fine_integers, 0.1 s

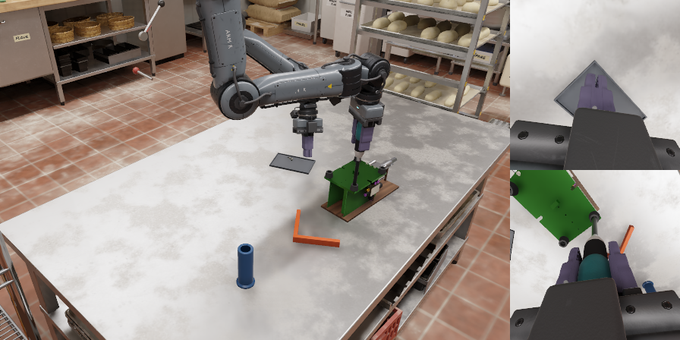R 422 -125 1028, 0 0 -100, 20 -98 0, 34. L 339 163 830, 1 -34 -94, -98 -19 7, 2. Base. Camera 51 -1183 1616, 6 84 -53, 100 -7 1
42189,-12495,102799,31258,3103,-41,3410,33854,16277,82985,22141,-18005,3262,179,0,0,0

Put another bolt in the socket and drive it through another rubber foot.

42383,-12168,104874,31296,3164,32,2470,35740,17623,85102,24655,-14770,2368,22,-11,-8,-2
